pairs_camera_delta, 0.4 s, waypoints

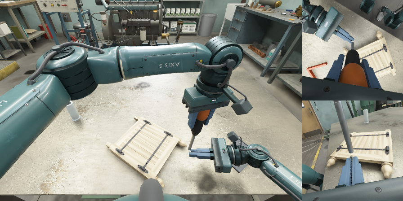R 156 200 526, -96 6 28, 18 -65 74, 2. L 142 65 418, 0 76 65, -97 17 -19, 37. Base. Head 0 41. Camera 587, 0 -75 -66

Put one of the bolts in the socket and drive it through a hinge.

R: position x=-2 y=-2 z=-1 rotation rx=+0.2 ry=+0.0 rz=-0.3 grip=-2 | L: position x=+0 y=+3 z=+0 rotation rx=+0.0 ry=+2.8 rz=+2.5 grip=-10 | base forward=+0 left=-1 turn_left=+0.1
